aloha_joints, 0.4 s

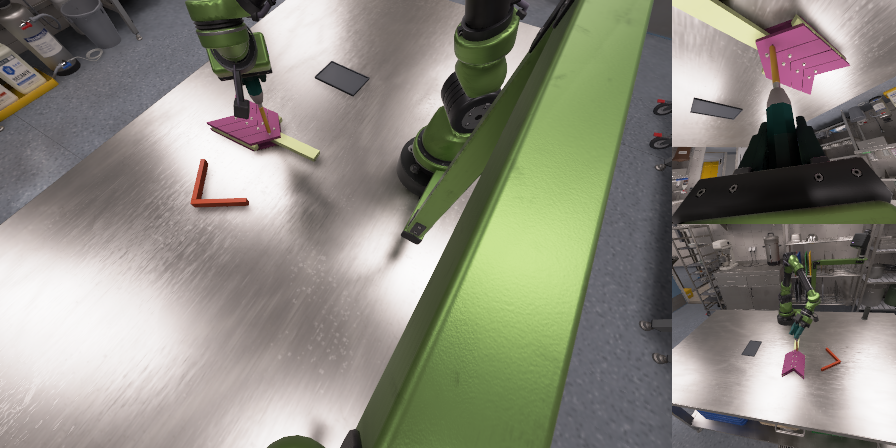R joints -36 18 -1 107 -67 68 89, 421 123 942, 46 -46 -76, 71 71 0, 35. Camera 11 450 1282, 21 -34 -92, -85 -52 0
[-0.621, 0.312, -0.016, 1.871, -1.173, 1.185, 1.559, 0.37]

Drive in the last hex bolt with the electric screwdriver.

[-0.622, 0.327, -0.016, 1.878, -1.177, 1.169, 1.584, 0.02]
